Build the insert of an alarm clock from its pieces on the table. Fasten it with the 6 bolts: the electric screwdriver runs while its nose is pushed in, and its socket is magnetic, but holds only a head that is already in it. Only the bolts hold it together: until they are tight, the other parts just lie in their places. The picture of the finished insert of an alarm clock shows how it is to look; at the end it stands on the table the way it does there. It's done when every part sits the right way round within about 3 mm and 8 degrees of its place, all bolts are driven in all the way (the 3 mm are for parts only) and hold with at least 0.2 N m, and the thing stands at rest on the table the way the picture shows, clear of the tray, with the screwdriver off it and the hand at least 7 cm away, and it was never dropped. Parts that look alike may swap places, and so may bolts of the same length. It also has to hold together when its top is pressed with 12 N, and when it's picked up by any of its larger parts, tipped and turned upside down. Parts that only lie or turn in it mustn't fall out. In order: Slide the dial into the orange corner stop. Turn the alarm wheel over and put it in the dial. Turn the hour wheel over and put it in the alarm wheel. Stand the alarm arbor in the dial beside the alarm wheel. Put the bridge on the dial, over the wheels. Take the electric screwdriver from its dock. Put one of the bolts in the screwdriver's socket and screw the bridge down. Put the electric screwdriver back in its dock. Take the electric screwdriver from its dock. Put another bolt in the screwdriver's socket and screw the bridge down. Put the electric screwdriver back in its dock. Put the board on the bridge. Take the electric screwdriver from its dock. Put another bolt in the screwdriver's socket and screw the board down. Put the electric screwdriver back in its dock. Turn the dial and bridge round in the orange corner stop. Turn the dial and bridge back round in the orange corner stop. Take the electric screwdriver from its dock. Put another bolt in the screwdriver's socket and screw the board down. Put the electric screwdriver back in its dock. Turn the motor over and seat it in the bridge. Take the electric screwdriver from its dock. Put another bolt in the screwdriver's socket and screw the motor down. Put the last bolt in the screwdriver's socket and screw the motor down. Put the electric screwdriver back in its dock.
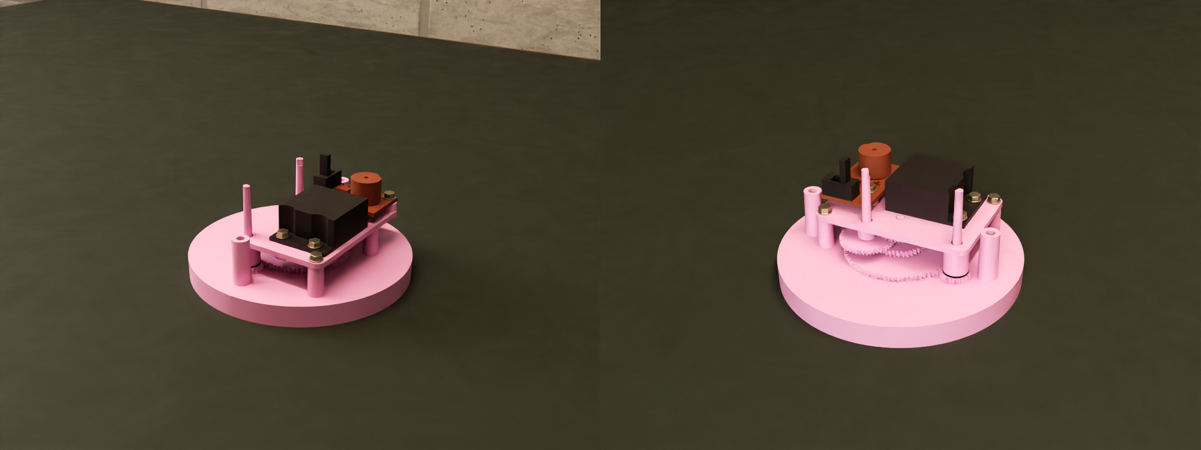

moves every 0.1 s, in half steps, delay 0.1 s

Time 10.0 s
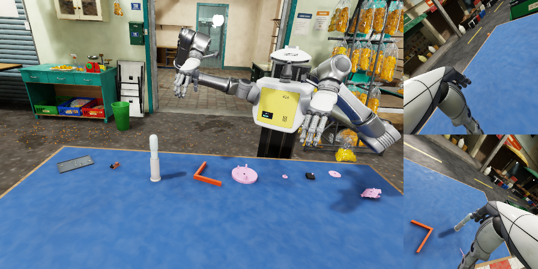C526 R488563498501600501446501416104t509490633i525612635m507613635r489613631e475559587 L591573417501600502553498585104t509510633i525388635m507387635r489387631e671582442

R502498501 L502498501
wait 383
L503500502
R503500502
hold
Re498492503 Le504494501
hold
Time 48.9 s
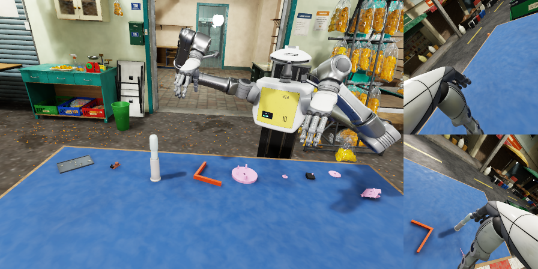C526 R488563498501600501446501416104t509490633i525612635m507613635r489613631e475559587 L591573417501600502553498585104t509510633i525388635m507387635r489387631e672582443

Re495486507 Le506492502
Re495486507 L502502501
Re494482508
Re494484508
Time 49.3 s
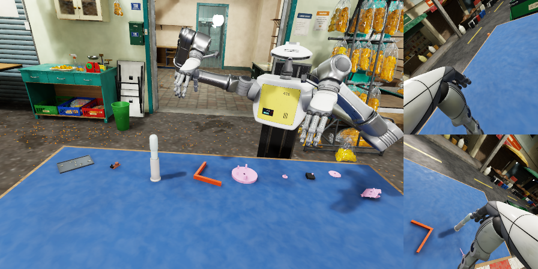C526 R488563498501600501446501416104t509490633i525612635m507613635r489613631e474556589 L591573417501600502553498585104t509510633i525388635m507387635r489387631e674579443

Re494482508
Re494480508
Re496480509
Re497480508
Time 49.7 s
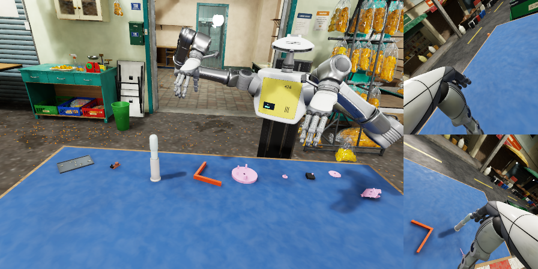C526 R488563498501600501446501416104t509490633i525612635m507613635r489613631e473551592 L591573417501600502553498585104t509510633i525388635m507387635r489387631e676576443

Re497478508 Le508488506
Re497478508 Le508486506
Re495478507 Le507486507
Re497480505 Le507486507
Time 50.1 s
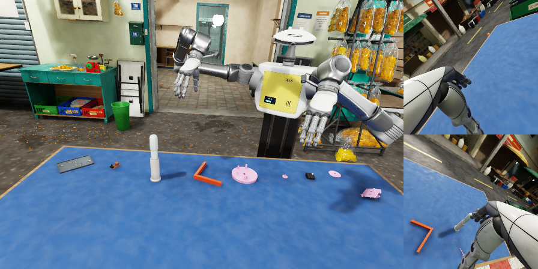C526 R488563498501600501446501416104t509490633i525612635m507613635r489613631e473546594 L591573417501600502553498585104t509510633i525388635m507387635r489387631e679573444

Re498480503 Le507486507
Re498482503 Le507486507
R502498501 L502498501
Re499486502 Le504490505
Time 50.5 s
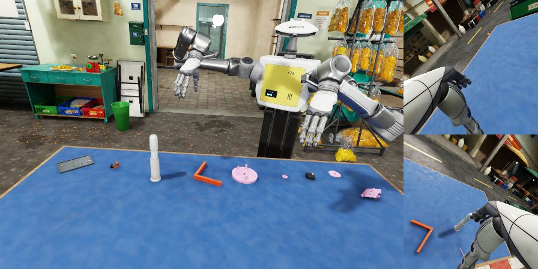C526 R488563498501600501446501416104t509490633i525612635m507613635r489613631e472541596 L591573417501600502553498585104t509510633i525388635m507387635r489387631e681570446

hold
Re500488500 Le504488505
L503498502
R502494501
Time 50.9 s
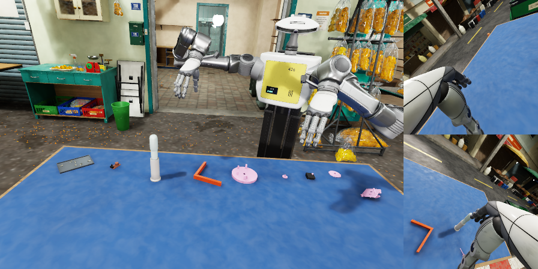C526 R488563498501600501446502416104t509490633i525612635m507613635r489613631e472539597 L591574417501600502553498585104t509510633i525388635m507387635r489387631e682568447

hold
hold
hold
hold
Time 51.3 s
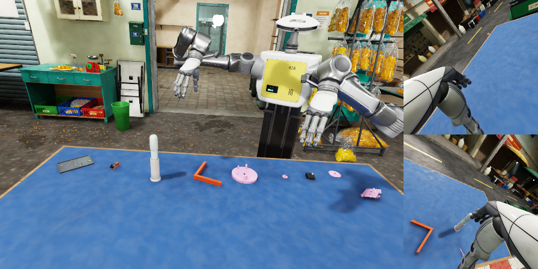C526 R488563498501600501446501416104t509490633i525612635m507613635r489613631e472538597 L591573417501600502553498585104t509510633i525388635m507387635r489387631e682567447

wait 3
B500498502
B502491507
B504481515
B507471524
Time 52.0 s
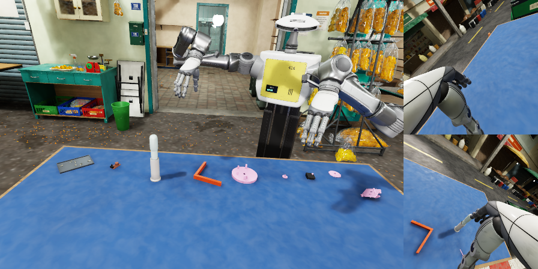C526 R487562497501600501447501415104t509490633i525612635m507613635r489613631e470538596 L592573417500600502552498585104t509510633i525388635m507387635r489387631e682567448

B509462531
B511455537
B513448543
B515442549
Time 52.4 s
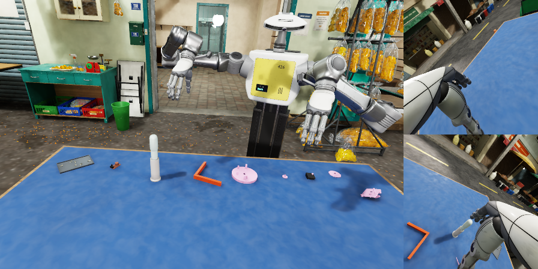C526 R479563488501600501456501410104t509490633i525612635m507613635r489613631e455538587 L592573419500600502543498590104t509510633i525388635m507387635r489387631e679567458

B516437552
B516435554
B517434555
L500498503 B517435554
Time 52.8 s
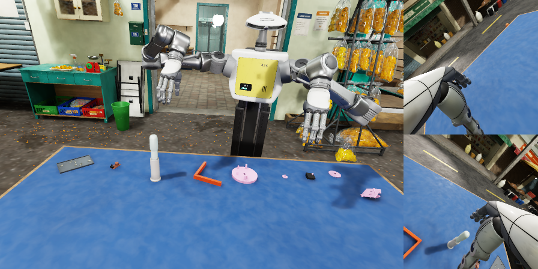C526 R470563474501600501470501404104t509490633i525612635m507613635r489613631e431538568 L592573423500600502529498596104t509510633i525388635m507387635r489387631e672567475

B517436553
B516440550
B514444546
B512450542
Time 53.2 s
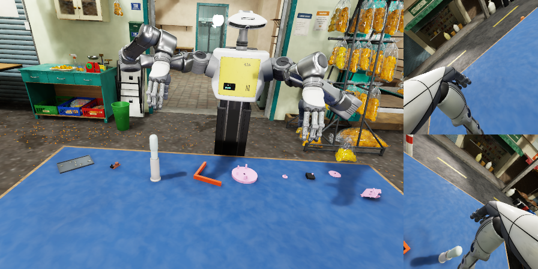C526 R463563457501600501486502401104t509490633i525612635m507613635r489613631e410538544 L591573427500600502513498599104t509510633i525388635m507387635r489387631e662567490

B510458535
B508467528
B505476520
B503485512
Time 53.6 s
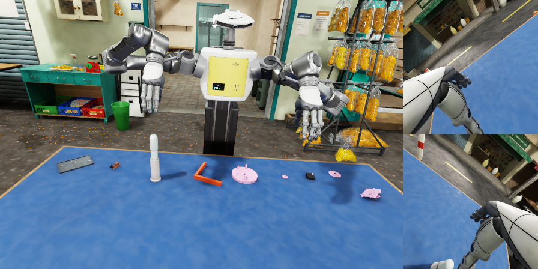C526 R460563447501600501496502400104t509490633i525612635m507613635r489613631e397538526 L590573429500600502503498600104t509510633i525388635m507387635r489387631e655567501

hold
hold
hold
hold
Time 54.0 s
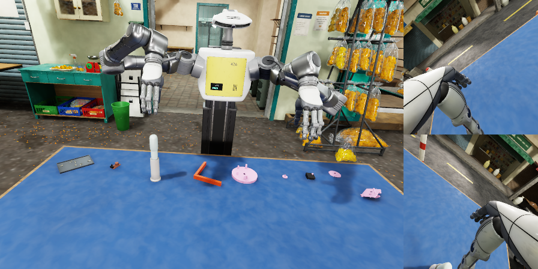C526 R460562446501600501497501400104t509490633i525612635m507613635r489613631e395538522 L591573429500600502502498600104t509510633i525388635m507387635r489387631e653567502

hold
hold
hold
hold
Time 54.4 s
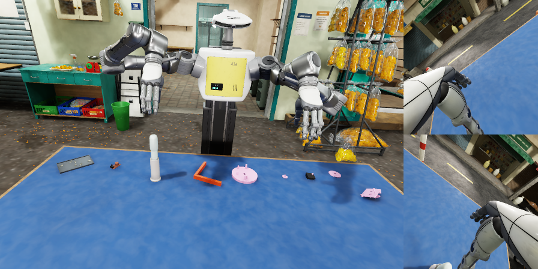C526 R460563445501600501497501400104t509490633i525612635m507613635r489613631e395538522 L590573429500600502502498600104t509510633i525388635m507387635r489387631e653567502

hold
hold
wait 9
R506498502500500497500
R516500501500500490500
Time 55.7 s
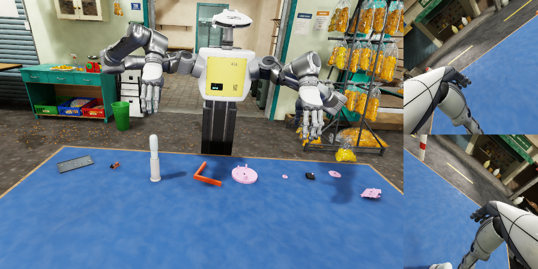C526 R460563445501600501497501400104t509490633i525612635m507613635r489613631e395538522 L591573429500600502502498600104t509510633i525388635m507387635r489387631e653567502

R529502501499500480500
R543500501499502467500
R558496501499504456500e499528502
R571492503500506444500 Le497500498
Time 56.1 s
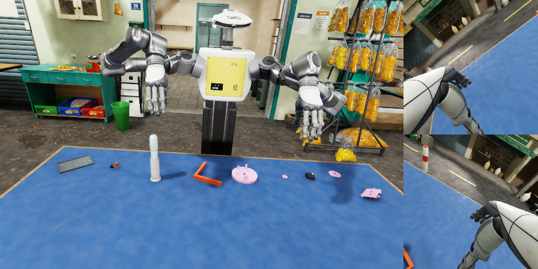C526 R468563445520598501496502400104t509490633i525612635m506613635r489613631e395541522 L591573429500600502502498600104t509510633i525388635m507387635r489387631e653567502

R577482505502508431500e498544506
R577468505506512419500e495546511
R571444503511516408500e497552515
R557426503516518397500e499566519
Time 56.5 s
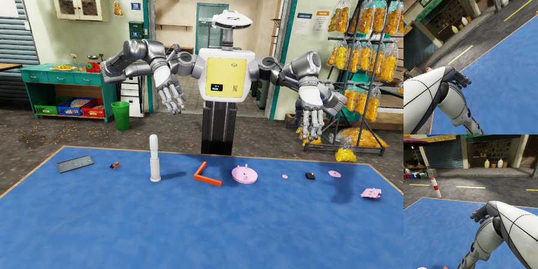C526 R486557446567574500491509401104t509490633i525612635m506613635r489613631e394549524 L591574429500600502502498600104t509510633i525388635m507387635r489387631e652568502

R531408497521522386500e497570525
R497398490528524376500e499580529
R456388479534526368500e500582534
R418396474541526361500e504582539
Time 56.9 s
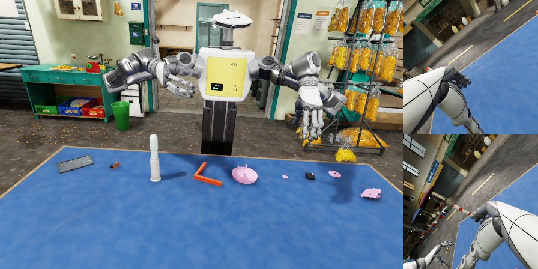C526 R492534443600500492493535407104t509490633i525612635m506613635r489613631e393563529 L591573429499600502502498600104t509510633i525388635m507387635r489387631e653568502

R412422480556516354500e511582532
R437462485570498351500
R465502483580486351500
R477540477586480353500
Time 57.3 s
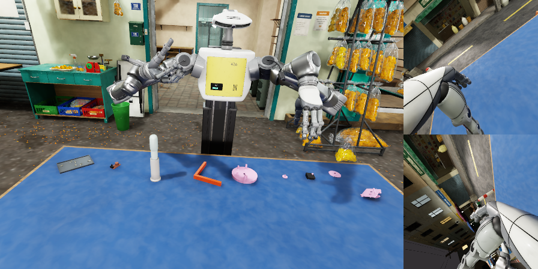C526 R475518438551422464542560431104t509490633i525612635m506613635r489613631e395578536 L590573430500600502502498600104t509510633i525388635m507387635r489387631e653567502

R481574472590478358500
R485606470592480362500
R497632476590486368500e535560505
R512652489593490374500e531552507
